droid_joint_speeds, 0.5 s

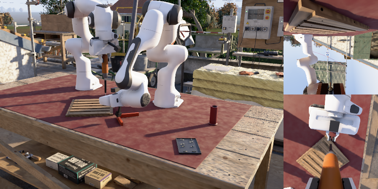R joints 38 23 20 90 -7 68 -29, 448 188 1090, 0 2 -100, 100 -3 0, 34. L joints -27 27 20 138 67 79 19, 453 212 885, -17 -97 -15, 99 -17 0, 8. Camera 1625 1195 1341, -80 -52 -28, -55 84 1

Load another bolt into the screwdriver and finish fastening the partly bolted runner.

[-0.04, -0.25, 0.03, 0.40, 0.08, -0.16, 0.05, 0.69, -0.11, -0.09, -0.14, -0.07, -0.32, -0.02, -0.37, 0.84]
